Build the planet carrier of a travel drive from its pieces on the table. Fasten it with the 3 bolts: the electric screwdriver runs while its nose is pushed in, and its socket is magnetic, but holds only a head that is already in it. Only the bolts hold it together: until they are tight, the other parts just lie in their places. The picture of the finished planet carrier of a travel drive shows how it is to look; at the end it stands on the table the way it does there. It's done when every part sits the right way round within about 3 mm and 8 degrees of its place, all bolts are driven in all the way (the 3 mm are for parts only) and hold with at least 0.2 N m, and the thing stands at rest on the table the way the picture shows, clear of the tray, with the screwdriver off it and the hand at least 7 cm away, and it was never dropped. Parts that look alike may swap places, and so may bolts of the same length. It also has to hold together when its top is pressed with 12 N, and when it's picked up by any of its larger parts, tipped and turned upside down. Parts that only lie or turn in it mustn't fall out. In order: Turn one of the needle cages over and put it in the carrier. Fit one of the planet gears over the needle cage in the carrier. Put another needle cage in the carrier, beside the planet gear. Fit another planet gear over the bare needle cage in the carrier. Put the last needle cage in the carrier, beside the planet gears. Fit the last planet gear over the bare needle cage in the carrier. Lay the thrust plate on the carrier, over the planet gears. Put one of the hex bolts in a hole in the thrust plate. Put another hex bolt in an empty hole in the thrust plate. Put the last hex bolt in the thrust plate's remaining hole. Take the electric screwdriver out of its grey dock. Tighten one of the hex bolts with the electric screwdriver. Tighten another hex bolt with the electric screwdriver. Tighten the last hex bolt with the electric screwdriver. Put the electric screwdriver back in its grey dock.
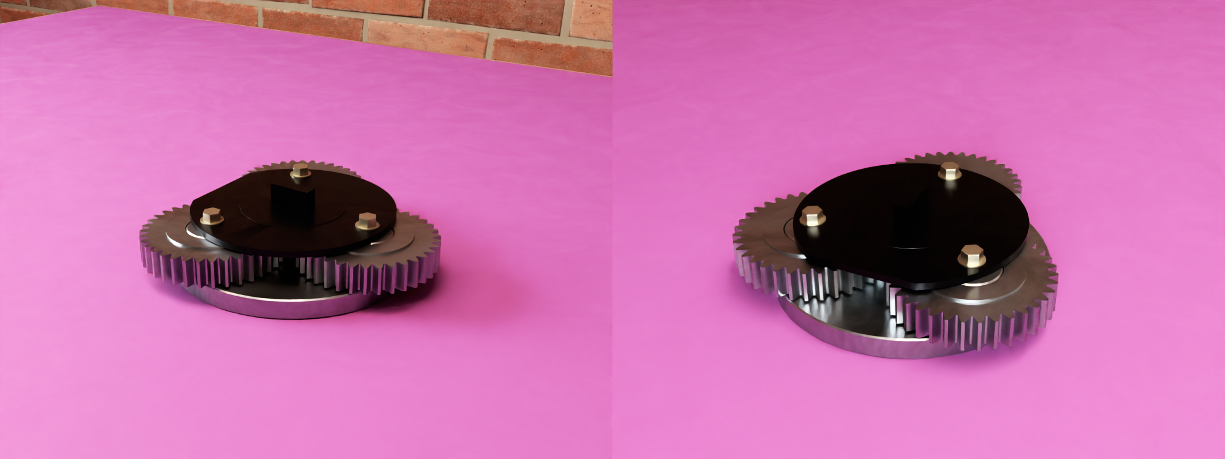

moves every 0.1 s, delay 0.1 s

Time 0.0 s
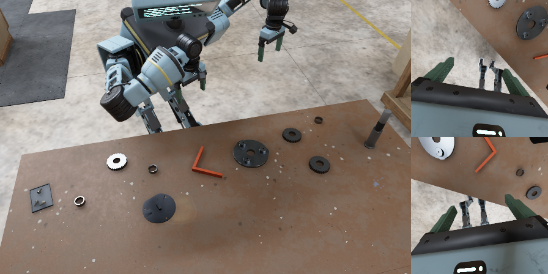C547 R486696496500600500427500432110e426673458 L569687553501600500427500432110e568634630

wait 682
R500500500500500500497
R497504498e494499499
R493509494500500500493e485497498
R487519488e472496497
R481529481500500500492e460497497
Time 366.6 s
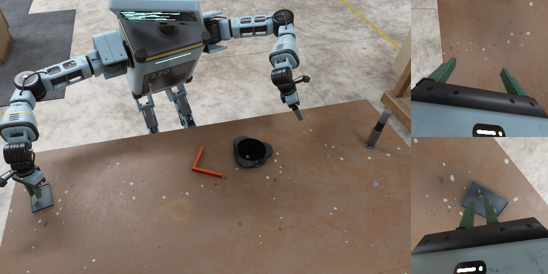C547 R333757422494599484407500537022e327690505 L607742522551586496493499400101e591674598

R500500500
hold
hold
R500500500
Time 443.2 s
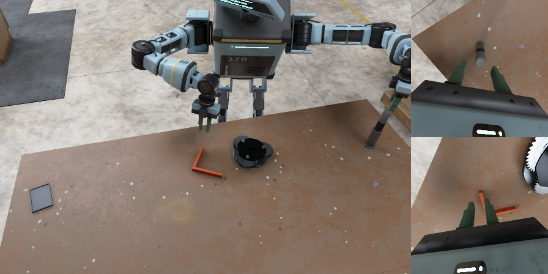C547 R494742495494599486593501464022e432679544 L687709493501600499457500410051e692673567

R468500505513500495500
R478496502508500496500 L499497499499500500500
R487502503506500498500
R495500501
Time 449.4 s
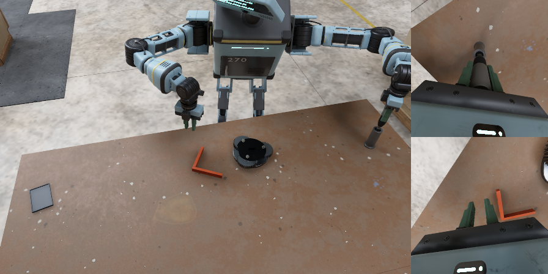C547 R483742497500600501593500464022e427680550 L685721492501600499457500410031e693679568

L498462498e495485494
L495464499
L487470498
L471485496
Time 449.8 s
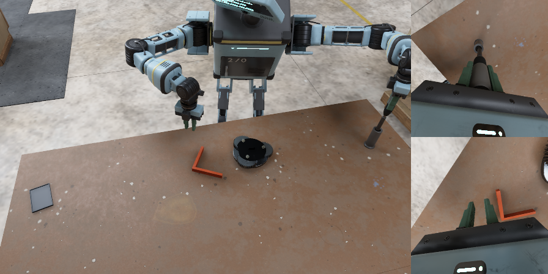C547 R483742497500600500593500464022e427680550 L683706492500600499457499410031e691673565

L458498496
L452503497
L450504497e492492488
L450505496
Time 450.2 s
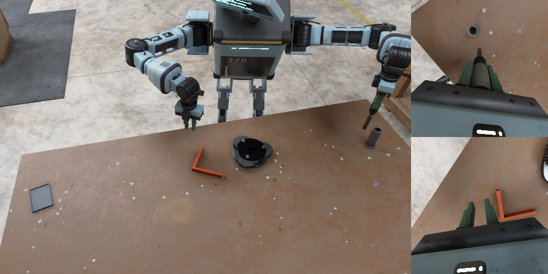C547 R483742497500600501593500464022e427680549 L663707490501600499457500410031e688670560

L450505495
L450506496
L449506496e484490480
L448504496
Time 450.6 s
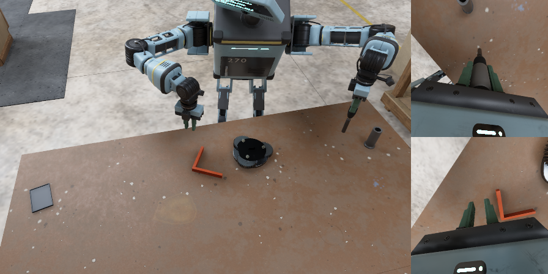C547 R483742497500600501593500464022e427681549 L641710488501600499457500410031e682667552

L448503496
L449505496e477490477
Re501496500 L449506496
L448505496
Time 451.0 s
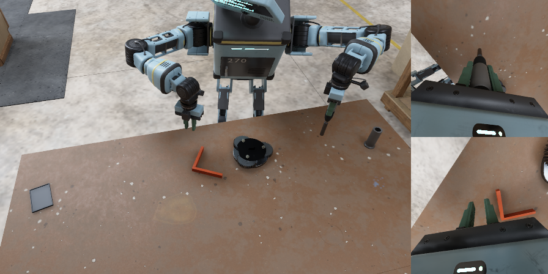C547 R483742497500600500593500464022e427680549 L615712486500600499457500410031e672662541

L447504496
L448504496
L448503494
L448505494
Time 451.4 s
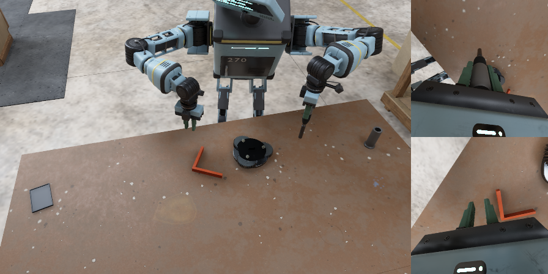C547 R483742497500600501593500464022e427680549 L595714485500600500457500410031e657660530

L449505495e460496481
L450506496
L451505496499500500500
L452503495
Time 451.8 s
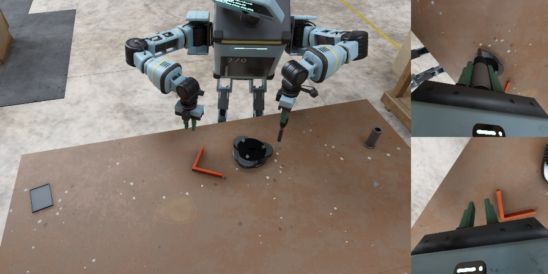C547 R483742497500600501593500464022e427680549 L572717483500600499457500410031e639660522

L461505496
L478509499
L492510501
hold
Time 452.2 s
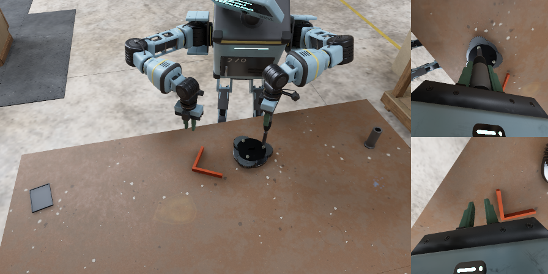C547 R483742497500600501593500464022e427680549 L561720482500600499457499410031e629662519

hold
hold
hold
hold
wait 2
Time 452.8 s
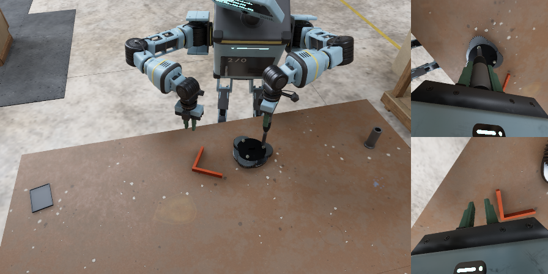C547 R483742497500600501593500464022e427680550 L561721482500600499457499410031e629662519

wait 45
L500500500
L501502500
L502504501e501498501
L502504502
L502504502
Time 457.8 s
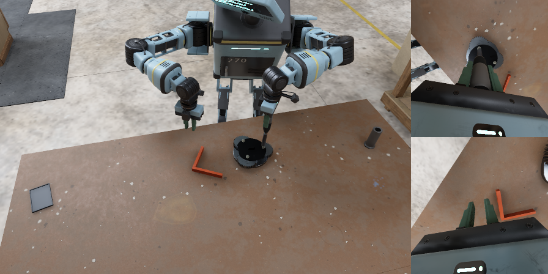C547 R483743497500600501593500464022e427680549 L562722482500600499457499410031e630662519

L501505501
L500505500
L500505499
L500507499
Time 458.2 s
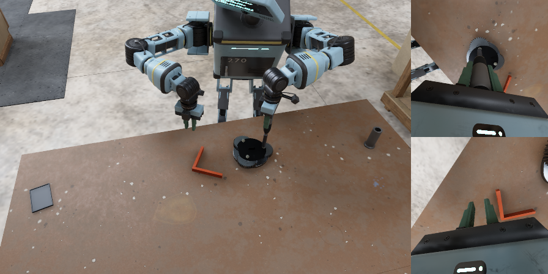C547 R483742497500600500593500464022e427680550 L562724482500600499457499410031e630662519

L500507500
L500507500
L501507499
L500507499
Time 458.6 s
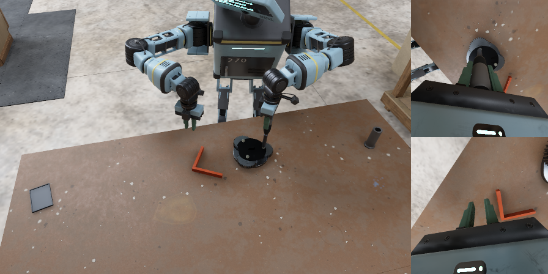C547 R483742497500600500593500464022e427680550 L562724482500600499457499410030e630663519

L501508500
L500508500
L500509500
L500508500
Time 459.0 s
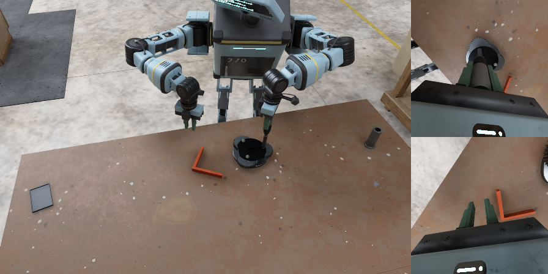C547 R483742497500600501593500464022e427680549 L562726482500600499457499410030e630663519

L500506500
hold
L500506500
L500506500
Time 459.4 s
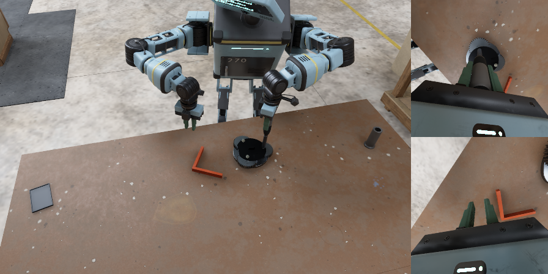C547 R483742497500600500593500464022e427680550 L562726482500600499457499410030e630663519

hold
hold
hold
L500506500
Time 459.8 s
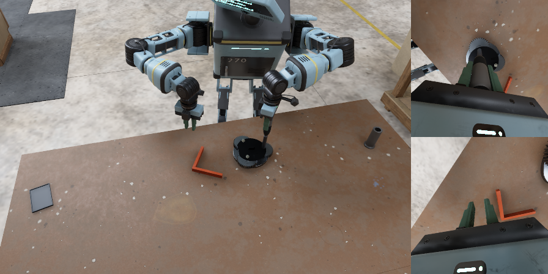C547 R483742497500600500593500464022e427680550 L562726482500600499457499410030e630664519

hold
L500506500
hold
hold
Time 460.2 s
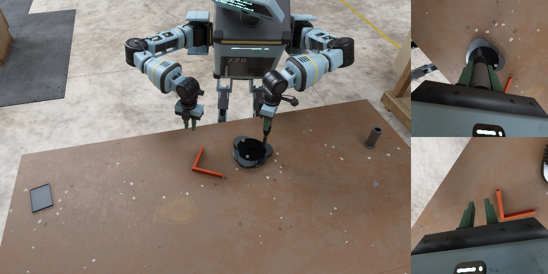C547 R483742497500600500593500464022e427680550 L562727482500600499457499410030e630664519

L500506500
hold
L500506500
hold
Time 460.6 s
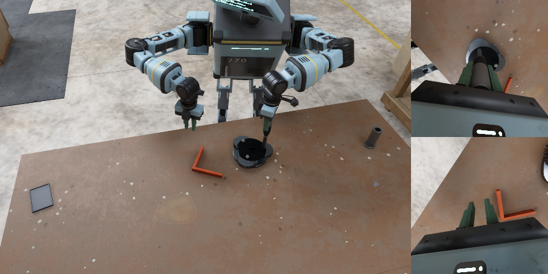C547 R483742497500600500593500464022e427680550 L562727482500600499457499410030e630664519

hold
hold
hold
L500506500
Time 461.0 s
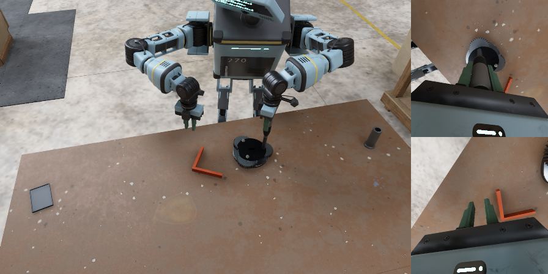C547 R483742497500600500593500464022e427680550 L562727482500600499457499410030e630664519

hold
hold
hold
hold
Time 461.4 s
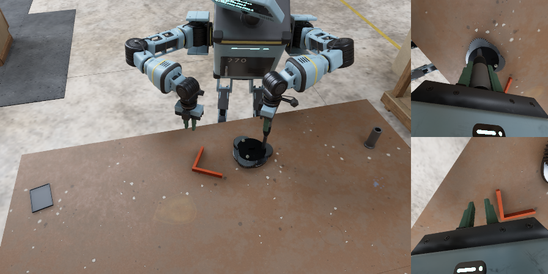C547 R483742497500600500593500464022e427680550 L562727482500600499457499410030e630664519

L500506500
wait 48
L500504500
L500497501
L499489501
L497482502
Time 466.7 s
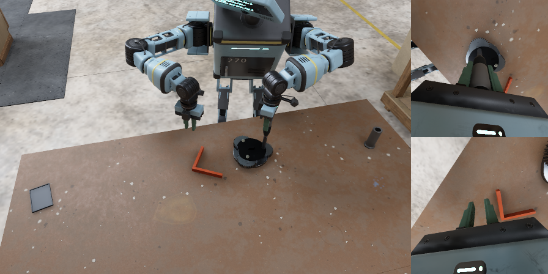C547 R483742497500600501593500464022e427680550 L562726482500600499457499410030e630663519

L491475505
L478482511
L466491515
L459494516e467493500
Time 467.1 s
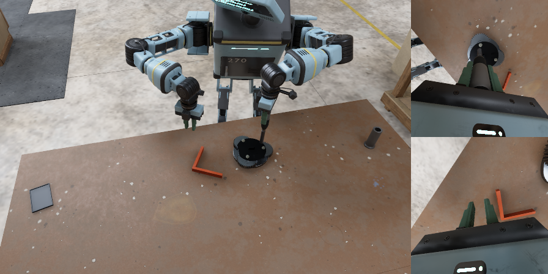C547 R483742497500600501593500464022e427680550 L553718487500600499457499410030e623660519

L462497514
L475505510
L487511507
L496509503
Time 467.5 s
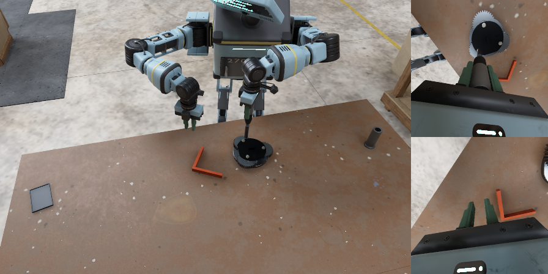C547 R483742497500600501593500464022e427680549 L542719491500600499457499410030e614660519

hold
hold
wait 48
L500500500
L500503500
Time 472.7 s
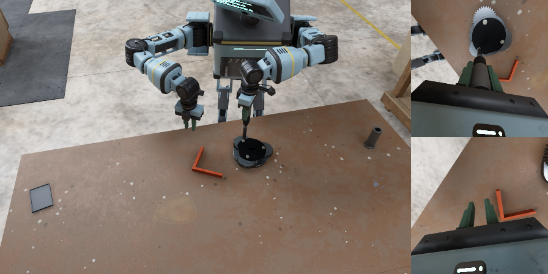C547 R483742497500600501593500464022e427680549 L541721492500600499457499410030e614660519

L500505501
L500506501
L500505500
L499505501
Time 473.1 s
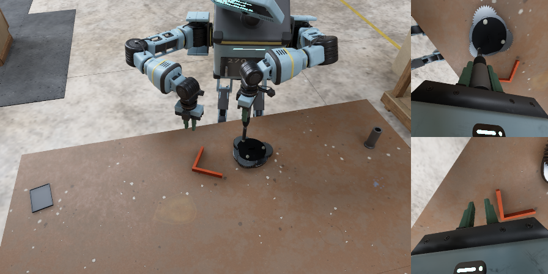C547 R483742497500600501593500464022e427680549 L541724492500600499457499410030e614661518

L499506501
L499507501
L500507501
L500507500
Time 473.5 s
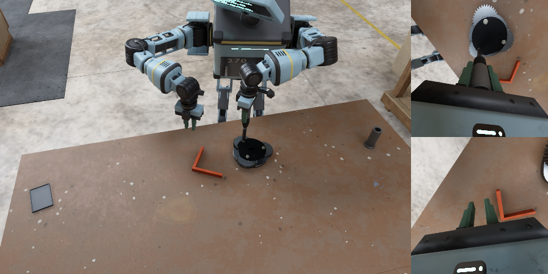C547 R483742497500600500593500464022e427680549 L541724492500600499457499410030e614662518

L500506500
hold
L500505500
hold
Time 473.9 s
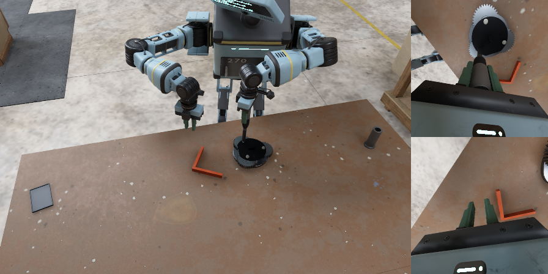C547 R483742497500600500593500464022e427680549 L541726492500600499457499410030e614662518

L500505499
L500506499
hold
L500505500
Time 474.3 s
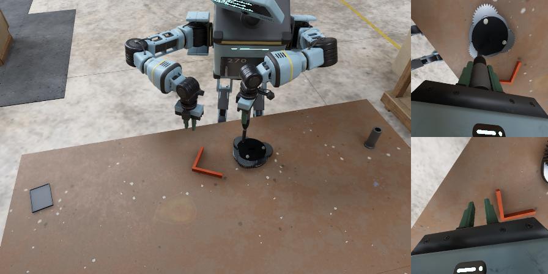C547 R483742497500600500593500464022e427680549 L541726492500600499457499410030e614663518

hold
L500505501
hold
L500505500
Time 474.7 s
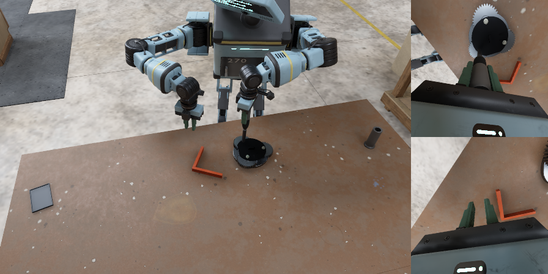C547 R483742497500600500593500464022e427680549 L541726492500600499457499410030e614663518

L499505500
L499506500
hold
hold
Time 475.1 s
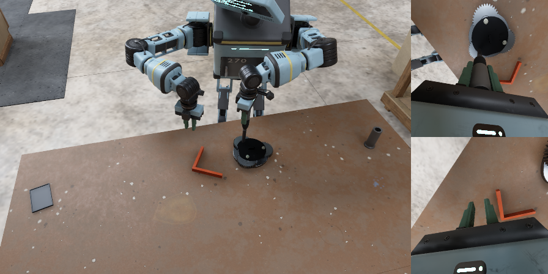C547 R483742497500600500593500464022e427680549 L541727492500600499457499410030e613663518

L499505500
hold
L499505500
hold
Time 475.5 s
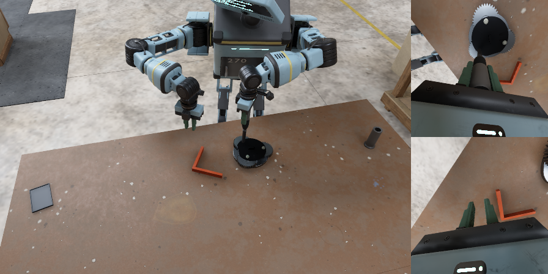C547 R483742497500600500593500464022e427680549 L541727492501600499457499410030e613663518

L499505500
L499505500
L499505500
hold
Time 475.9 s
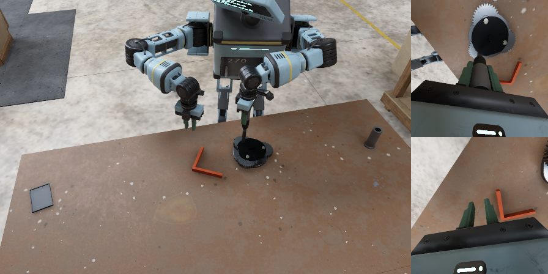C547 R483742497500600500593500464022e427680549 L541727492501600499457499410030e613663518

L500506500
hold
hold
L499506500
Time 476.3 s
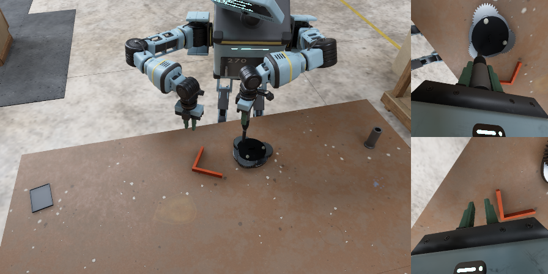C547 R483742497500600500593500464022e427680549 L541727492500600499457499410030e613663518

hold
hold
L500507500
hold
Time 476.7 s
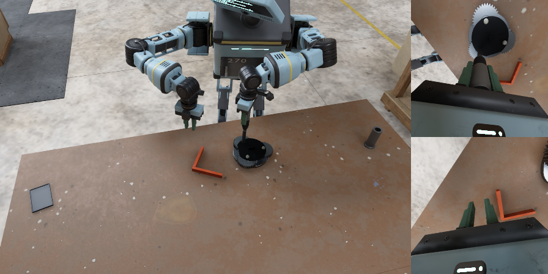C547 R483742497500600500593500464022e427680549 L541727492501600499457499410030e613663518

hold
hold
hold
hold
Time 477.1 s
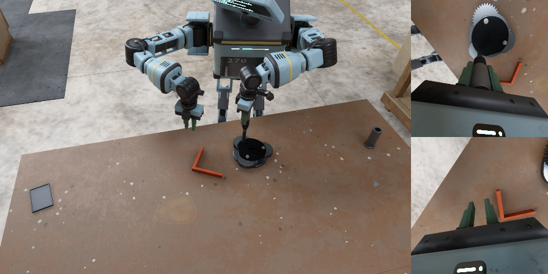C547 R483742497500600500593500464022e427680549 L541727492500600499457499410030e613663518

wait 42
L500505500
L500498500
L500489499
L500482497
L500477491e497489504
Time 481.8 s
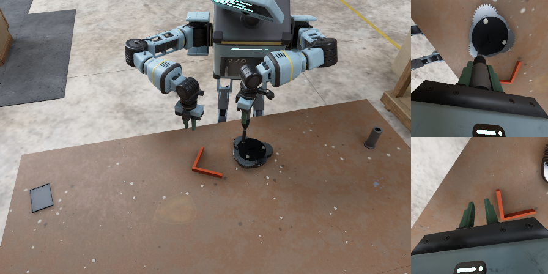C547 R483742497500600501593500464022e427680549 L541722491500600499457499410030e613662518

L502483477
L504492462
L505496455
L504498458
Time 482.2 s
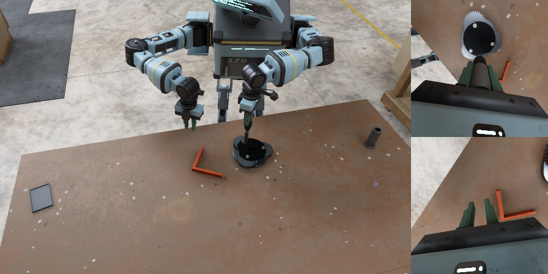C547 R483742497500600501593500464022e427680549 L542718477500600500457500410030e608663518

L502504473
L501509487
L500507495
hold
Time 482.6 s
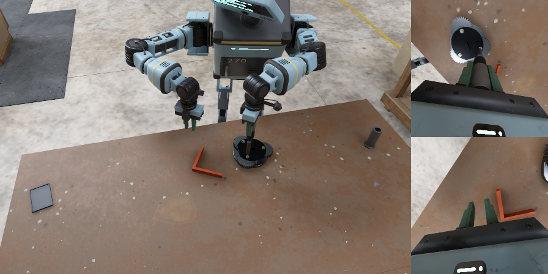C547 R483742497500600501593500464022e427680550 L543721469500600499457500410030e604667517

R500500500
L500499500
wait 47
L500501500
L500503499
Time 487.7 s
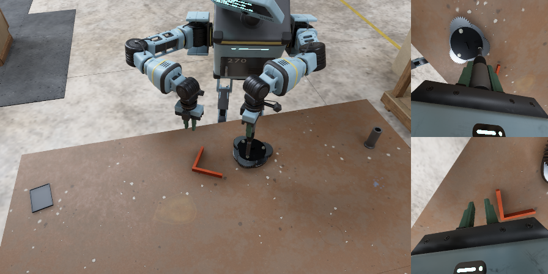C547 R483742497500600501593500464022e427680549 L543721469500600499457499410030e604667517

L500504499
L499505500
L500505500
L500505500
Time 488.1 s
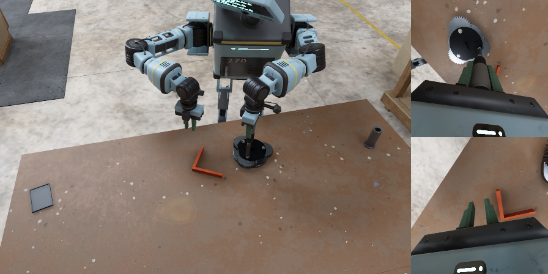C547 R483742497500600501593500464022e427680549 L543723469500600499457499410030e603668517

L501506500
L501507500
L501507499
L500507499
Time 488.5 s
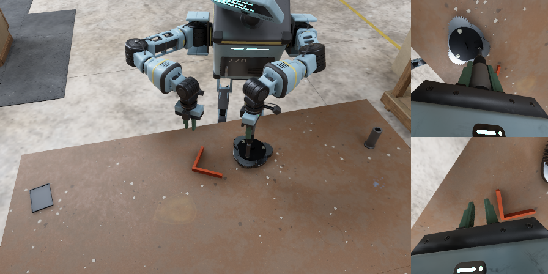C547 R483742497500600500593500464022e427680549 L543724469500600499457499410030e604669517

L499507500
L500506500
L500505500
L500506499
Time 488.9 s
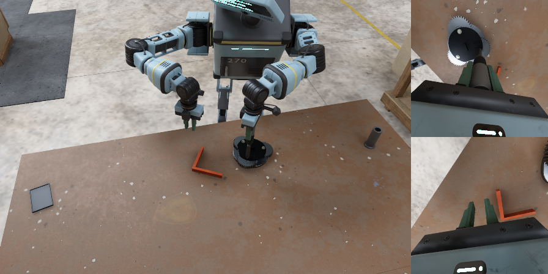C547 R483742497500600501593500464022e427680549 L543726469500600499457499410031e604669517

L500506499
L500506499
hold
L501506499
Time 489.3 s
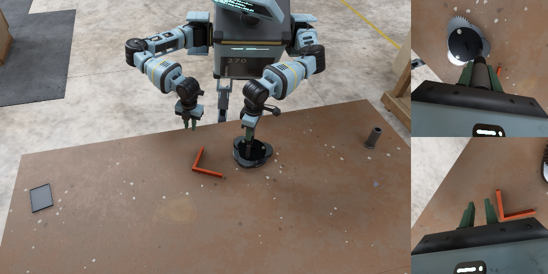C547 R483742497500600500593500464022e427680549 L543726469500600499457499410031e604670517

hold
L500506500
L499505500500500500500
L499505500
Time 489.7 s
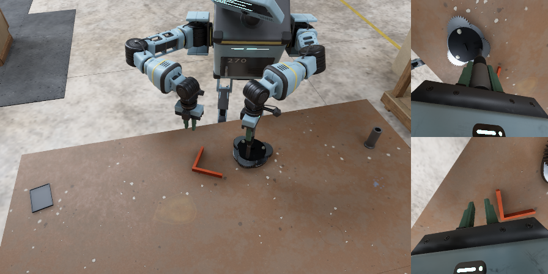C547 R483742497500600500593500464022e427680549 L543726469500600499457499410031e604670517

hold
L500506500
hold
hold
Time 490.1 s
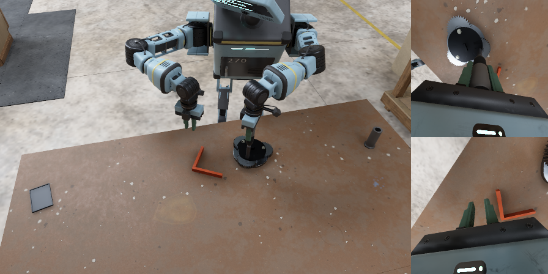C547 R483742497500600500593500464022e427680549 L543727469500600499457499410031e604670517

hold
L499506500
hold
L500506500
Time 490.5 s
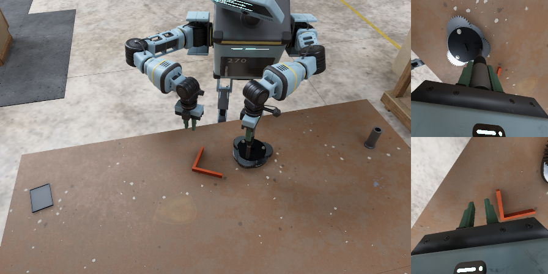C547 R483742497500600500593500464022e427680549 L543727469500600499457499410031e604670517

hold
hold
L500506500
hold
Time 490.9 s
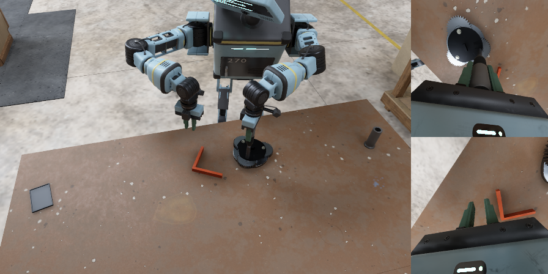C547 R483742497500600500593500464022e427680549 L543727469500600499457499410031e604670517

L500506500
hold
L500506500
hold
